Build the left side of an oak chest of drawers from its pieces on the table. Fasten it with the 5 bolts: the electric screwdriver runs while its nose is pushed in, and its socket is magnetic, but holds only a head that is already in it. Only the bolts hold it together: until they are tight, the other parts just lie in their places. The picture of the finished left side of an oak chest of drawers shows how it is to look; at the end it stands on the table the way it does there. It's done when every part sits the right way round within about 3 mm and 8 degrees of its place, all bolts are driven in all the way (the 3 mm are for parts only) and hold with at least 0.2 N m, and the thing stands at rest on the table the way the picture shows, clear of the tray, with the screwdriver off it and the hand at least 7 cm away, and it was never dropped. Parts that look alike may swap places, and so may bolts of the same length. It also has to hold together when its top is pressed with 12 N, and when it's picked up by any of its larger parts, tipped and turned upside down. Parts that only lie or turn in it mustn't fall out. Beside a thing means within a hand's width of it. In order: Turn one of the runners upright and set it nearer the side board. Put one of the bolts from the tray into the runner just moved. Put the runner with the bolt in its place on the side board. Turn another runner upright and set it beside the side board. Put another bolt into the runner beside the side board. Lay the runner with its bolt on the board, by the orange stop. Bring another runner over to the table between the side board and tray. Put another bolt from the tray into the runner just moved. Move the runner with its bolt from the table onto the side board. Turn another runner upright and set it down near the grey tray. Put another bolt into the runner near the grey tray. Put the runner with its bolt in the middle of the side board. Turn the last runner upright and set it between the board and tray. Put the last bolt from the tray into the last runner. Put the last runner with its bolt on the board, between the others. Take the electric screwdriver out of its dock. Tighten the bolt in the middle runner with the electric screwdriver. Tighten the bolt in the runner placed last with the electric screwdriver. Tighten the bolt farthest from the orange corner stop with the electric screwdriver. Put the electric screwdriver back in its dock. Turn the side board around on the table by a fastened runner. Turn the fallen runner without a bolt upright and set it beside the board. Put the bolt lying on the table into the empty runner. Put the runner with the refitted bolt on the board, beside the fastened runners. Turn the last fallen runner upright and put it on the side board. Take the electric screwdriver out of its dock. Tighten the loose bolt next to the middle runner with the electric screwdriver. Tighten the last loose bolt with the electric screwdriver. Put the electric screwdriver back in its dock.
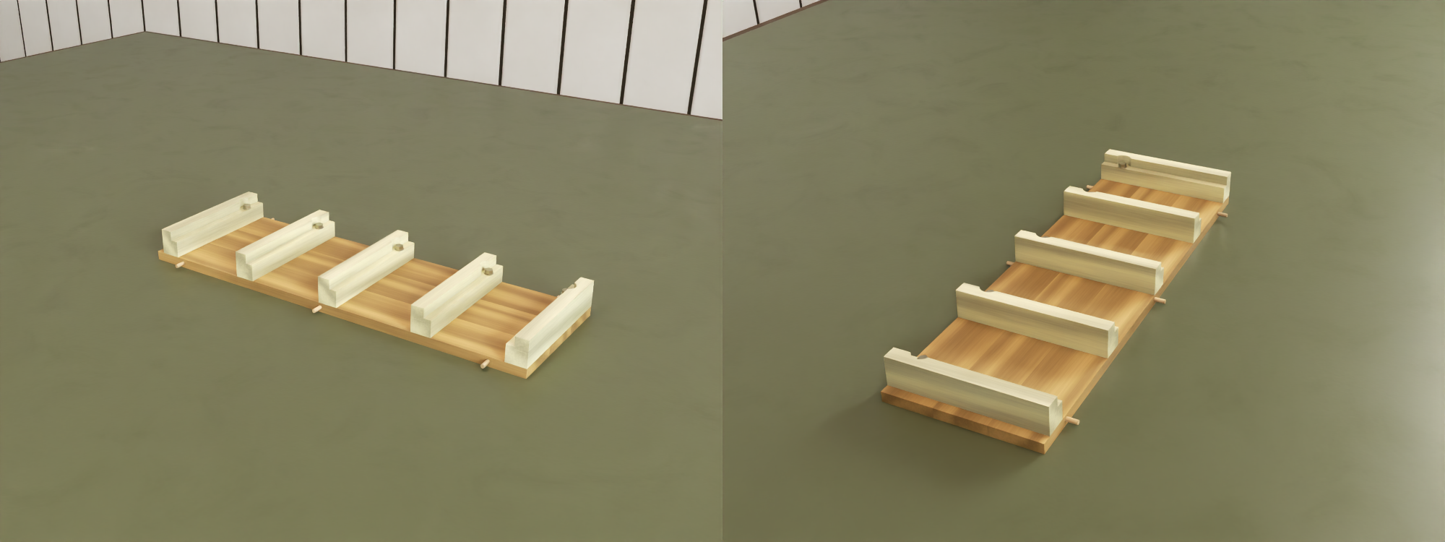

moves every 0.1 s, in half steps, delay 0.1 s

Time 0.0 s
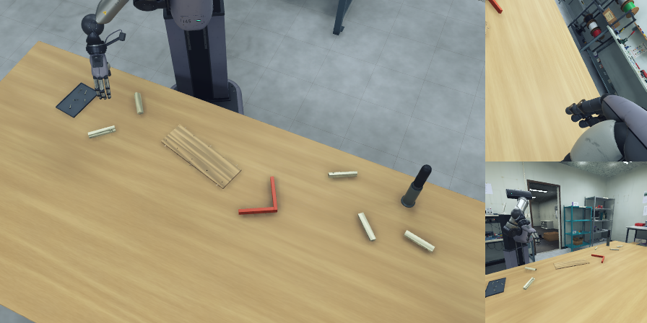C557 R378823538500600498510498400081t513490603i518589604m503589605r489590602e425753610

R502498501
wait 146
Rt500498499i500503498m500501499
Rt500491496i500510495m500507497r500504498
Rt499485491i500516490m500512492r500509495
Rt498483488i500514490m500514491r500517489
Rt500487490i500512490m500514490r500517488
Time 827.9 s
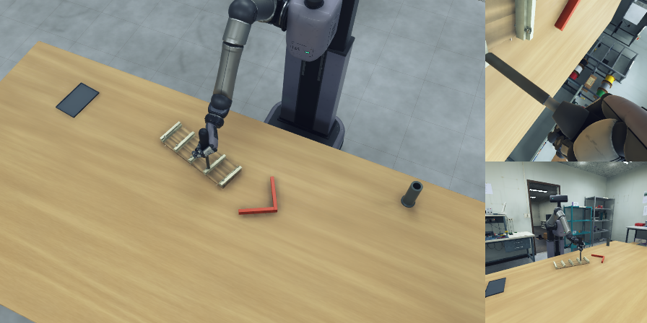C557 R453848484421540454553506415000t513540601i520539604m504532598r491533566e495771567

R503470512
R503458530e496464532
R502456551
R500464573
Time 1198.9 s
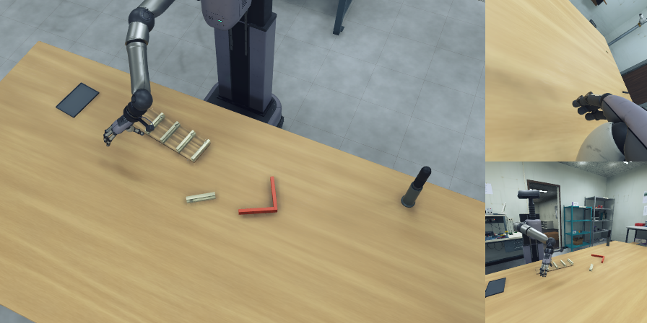C557 R388872516497600504406499465081t512477596i518602597m503602598r489603594e410805592

B508542503
R504498501 B510550503
B512556504
B513561505
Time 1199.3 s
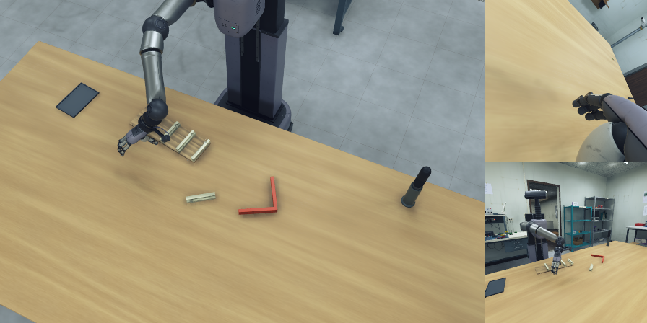C557 R406872503497600504407499464081t512477596i518602597m503602598r489603594e427805578

B513564505
B513566505
B513566505
B513564505
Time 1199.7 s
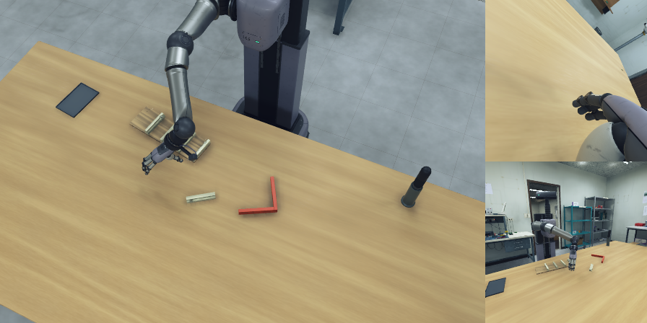C557 R434872481497600504407499463081t512477596i518602597m503602598r489603594e451805559

B512560505
B512556504
B510550503
B508542503
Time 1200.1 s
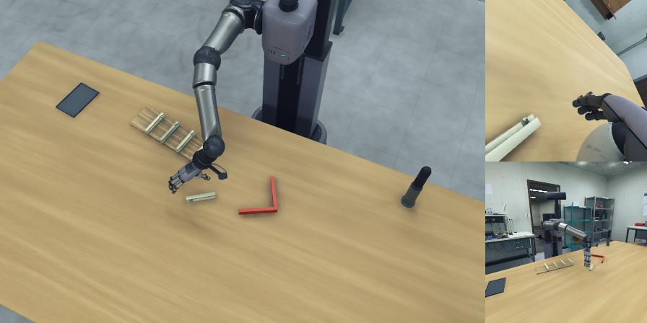C557 R453872466497600504408499462081t512477596i518602597m503602598r489603594e471805543

B507532503
B505522502
B503513501
hold
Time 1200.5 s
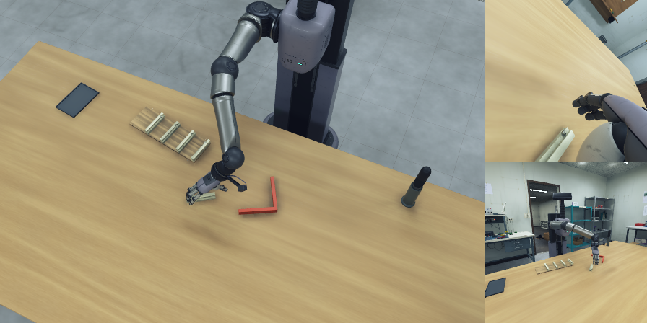C557 R465872458497600504408499461081t512477596i518602597m503602598r489603594e480805536

hold
hold
hold
hold
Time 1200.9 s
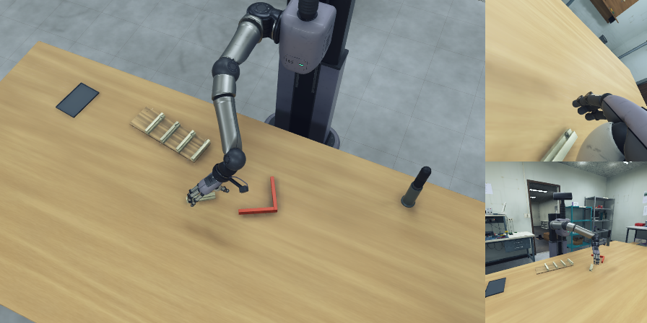C557 R465872458497600504408499461081t512477596i518602597m503602598r489603594e480805535

hold
hold
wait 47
R492504507
R482512514500502500500
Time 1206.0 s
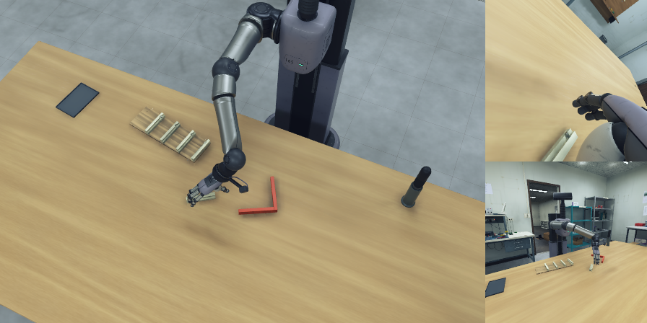C557 R465872458497600504408499461081t512477596i518602597m503602598r489603594e480805536

R469522522500506500500
R461530526500510500500
R462536524
R471542518500506500500
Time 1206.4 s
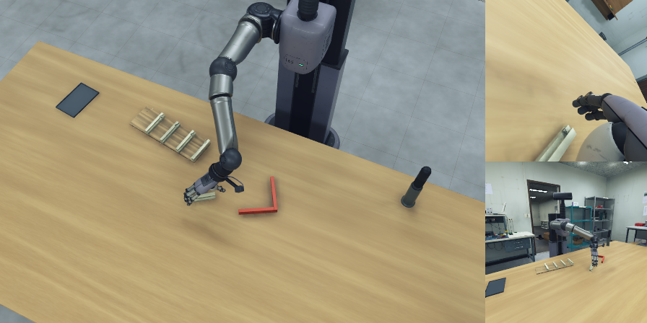C557 R460876461497600504407499464081t512477596i518602597m503602598r489603594e477806537

R484542511
R495534506
R500522503
hold
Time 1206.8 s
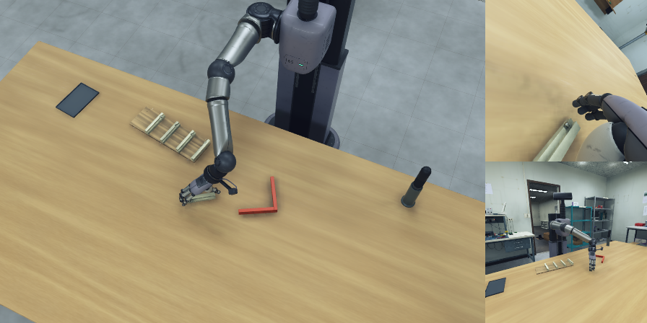C557 R457883462497600504406499466081t512477596i518602597m503602598r489603594e477810537

hold
Rt500501501i500497502m500497502r500498502
Rt500505503i500494503m500495503r500495503
Ri500494503m500495503r500495503
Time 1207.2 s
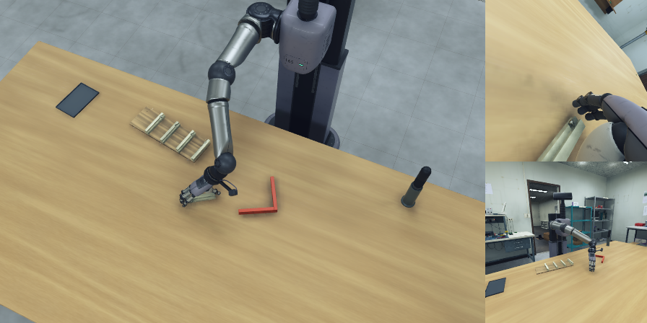C557 R457884462497600504406499466081t512477596i518600598m503601599r489602595e477810537

Ri500495503m500495503r500494503
Rm500496503r500496503
Rt500502501i500498502r500497502
Rt500502501i500498501
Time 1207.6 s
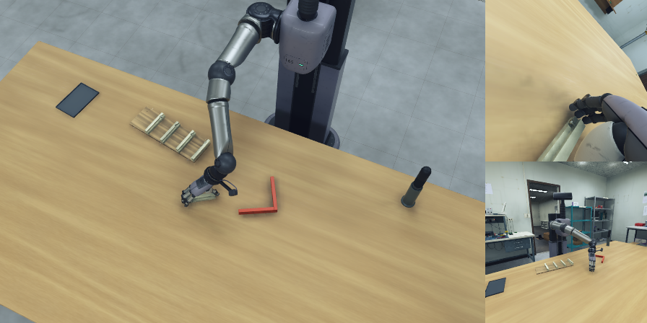C557 R457884462497600504406499466081t512482599i517594601m503595603r489595600e477810537

Rt500503502
Rt501500500m500498500r500494502
Rt500503501i500498501m500497501
Rr500495502
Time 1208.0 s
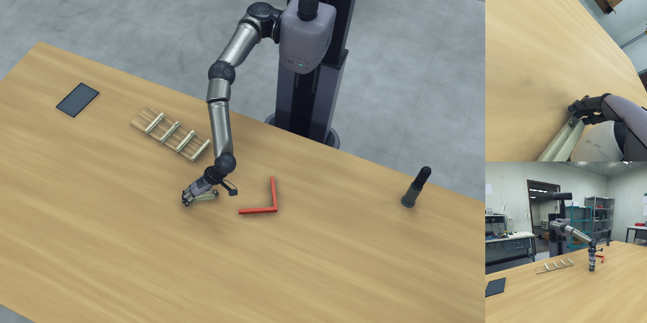C557 R457884462497600504406499466081t513483600i517593602m503594603r489591601e477810537

Rt499505502i500497502m500497501r500502499
Rr500502500
Rm500496501
Rt499501500i500499500m500496501
